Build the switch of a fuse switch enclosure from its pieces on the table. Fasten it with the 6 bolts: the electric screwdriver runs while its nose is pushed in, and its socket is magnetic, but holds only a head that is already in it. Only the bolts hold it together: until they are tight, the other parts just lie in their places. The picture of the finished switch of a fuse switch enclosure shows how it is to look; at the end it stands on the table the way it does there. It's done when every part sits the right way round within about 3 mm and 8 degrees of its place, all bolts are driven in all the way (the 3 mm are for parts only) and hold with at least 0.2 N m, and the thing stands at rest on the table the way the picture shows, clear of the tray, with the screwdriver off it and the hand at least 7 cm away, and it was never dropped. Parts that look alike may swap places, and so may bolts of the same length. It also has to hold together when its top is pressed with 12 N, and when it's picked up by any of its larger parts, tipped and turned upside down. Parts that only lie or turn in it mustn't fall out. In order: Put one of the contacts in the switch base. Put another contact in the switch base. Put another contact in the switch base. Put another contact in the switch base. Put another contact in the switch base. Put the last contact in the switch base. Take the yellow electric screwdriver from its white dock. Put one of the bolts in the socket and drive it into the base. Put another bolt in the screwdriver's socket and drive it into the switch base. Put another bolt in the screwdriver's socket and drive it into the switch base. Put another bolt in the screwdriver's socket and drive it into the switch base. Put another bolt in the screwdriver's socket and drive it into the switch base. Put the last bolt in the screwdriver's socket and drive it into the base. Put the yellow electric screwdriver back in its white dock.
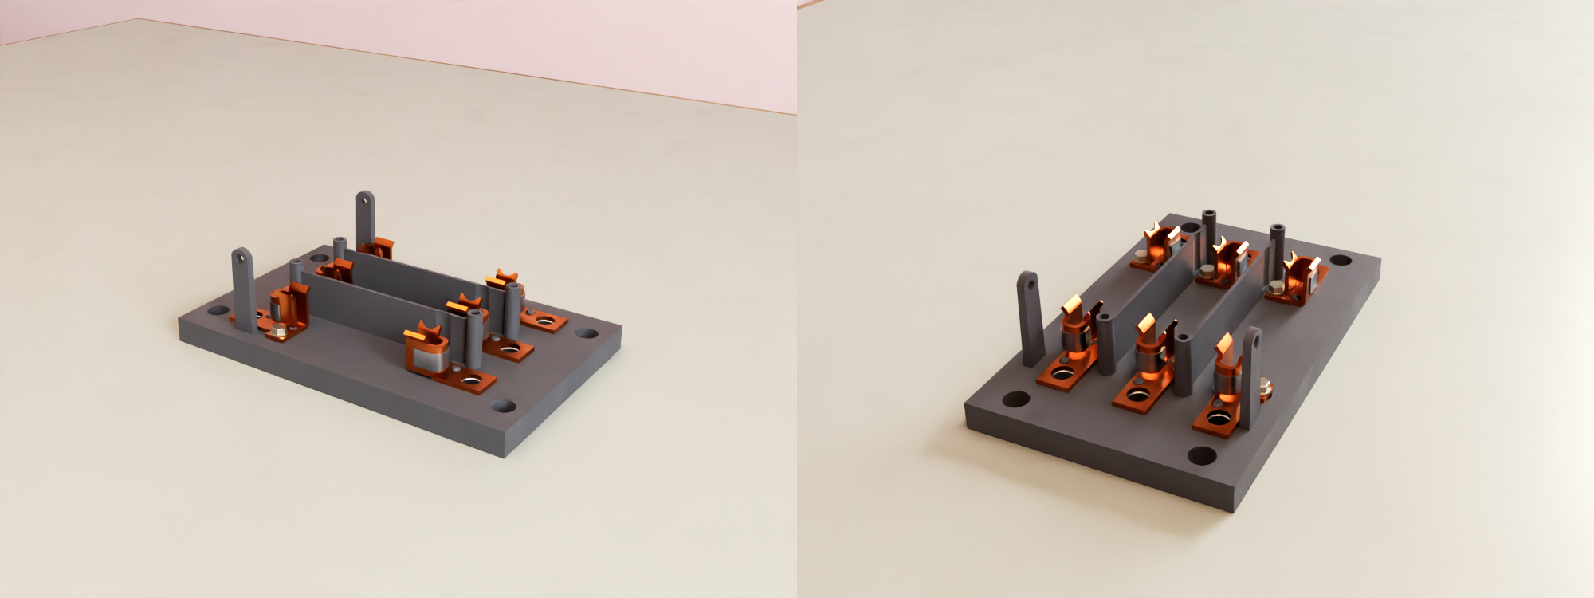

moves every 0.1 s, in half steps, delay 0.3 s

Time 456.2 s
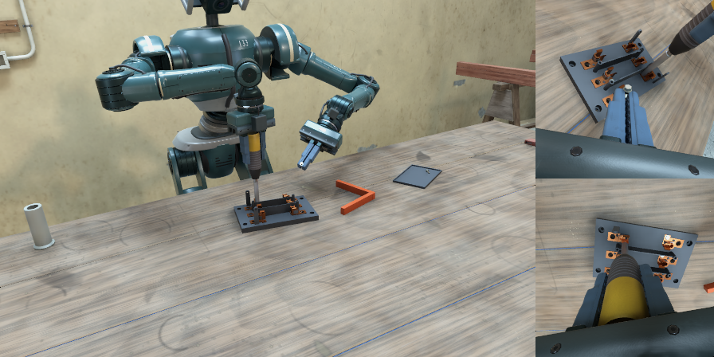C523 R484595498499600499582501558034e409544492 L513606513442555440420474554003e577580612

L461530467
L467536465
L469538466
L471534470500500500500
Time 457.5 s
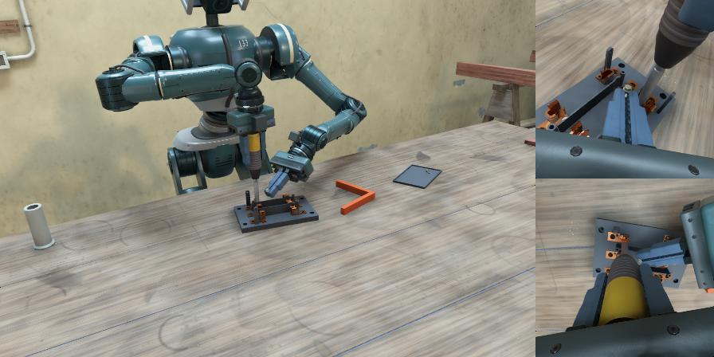C523 R484595498499600499582501558034e409544492 L492618498438546436428499569003e563595596

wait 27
L501502498
L500508496
L499514493
L500516496
R499506502 L500514500
R500498500
R500490500
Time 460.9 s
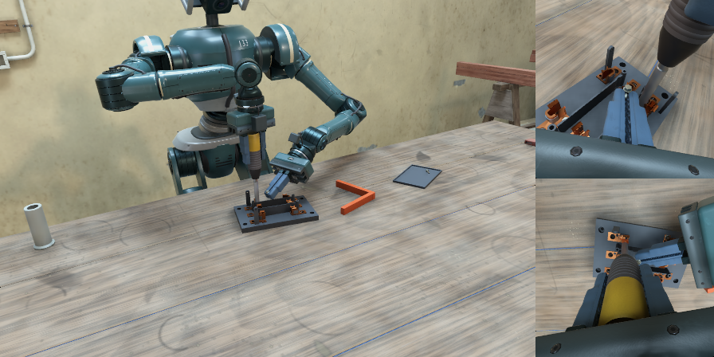C523 R484595498499600499582501558034e409544492 L492620497438546436428499569003e562595596

R500484500
R497472501
R497448501
R499432502 L500500500
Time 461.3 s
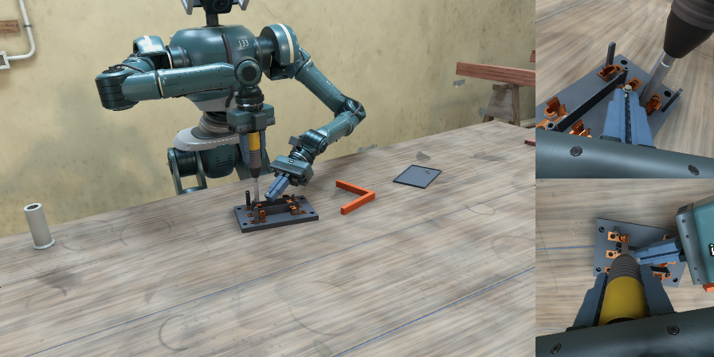C523 R484594498499600499582501558034e409544492 L492620497438545436428499569003e562595596

R502420501 L502484501e509490496
R514418503 L508466507
R547438518 L523462524
R581462532 L539470540499502502500
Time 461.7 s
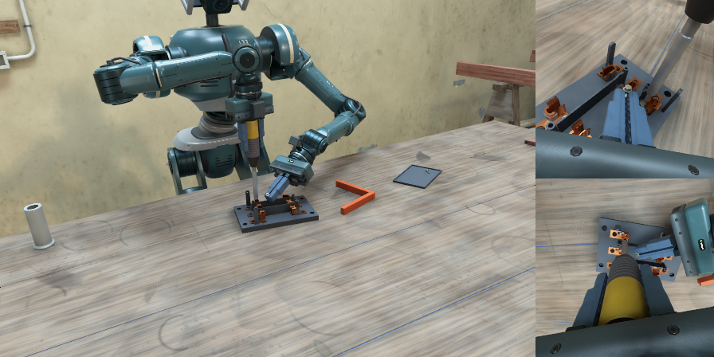C523 R484584498499600499582501558034e409539492 L492620497438546436428499569003e562595596

R597480539 L558478544496506507500
R599488540 L569488541491512511500
R597490536 L576500536488516514500e513496567
R592490532 L578508533487516515500
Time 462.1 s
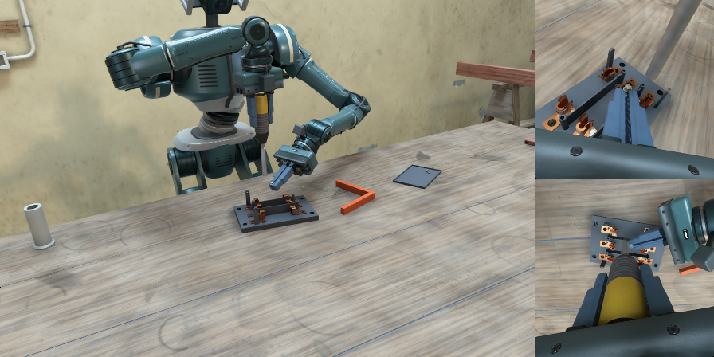C523 R493571501499600500582501558034e420532494 L496614501438546436428499569003e567591600

R590494528 L575510533487516515500
R586500526 L569508532485516514500
R561514518 L554506526488512514500
R529524510 L537504516492508509500
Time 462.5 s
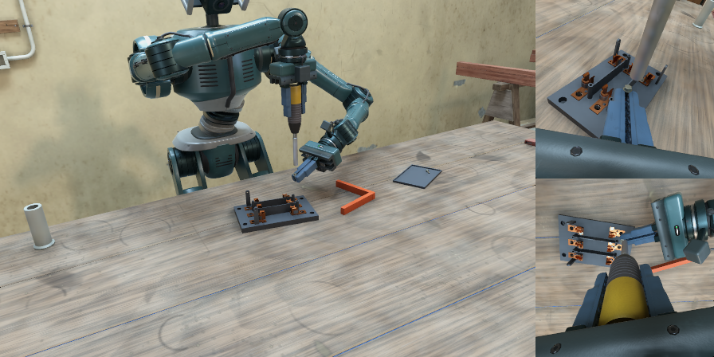C523 R514569509499600500582501558034e440530502 L512613510428535440435498576003e571589614

R509520500 L517502507
L503502502
hold
hold
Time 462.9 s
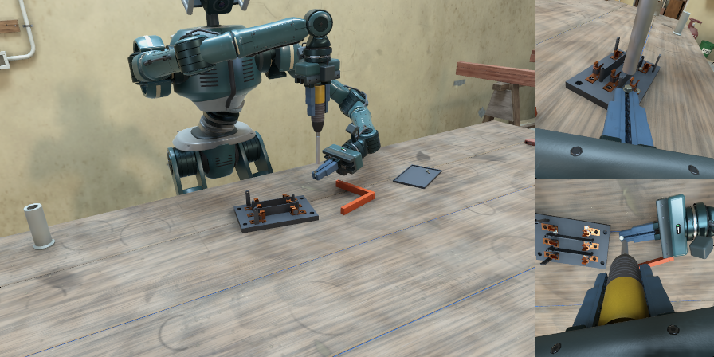C523 R527572514499600500582501558034e452530510 L525615515420522444442499582003e569592619

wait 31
R499500502
R494508503
R488516505
R491512504
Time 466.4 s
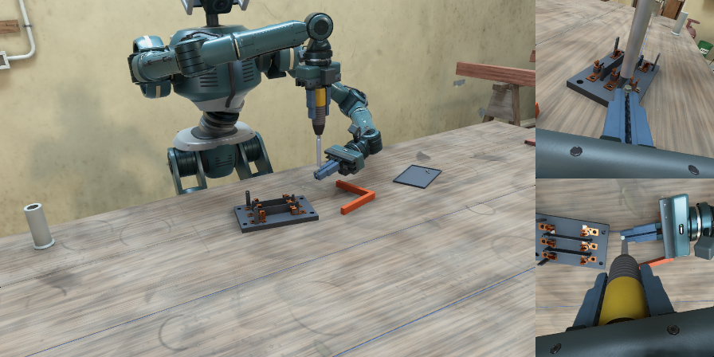C523 R527573514499600499582501558034e452531510 L525615515420522444443499582003e569592619

L500498500
R500498500
hold
hold
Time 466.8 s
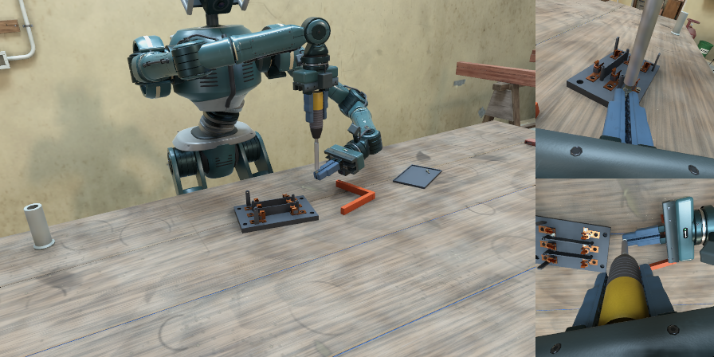C523 R526575514500600499582501558034e451532508 L525615515420522444443499582003e569592619

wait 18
R500500500
R503504499
R503508499
R502510501
R502510501
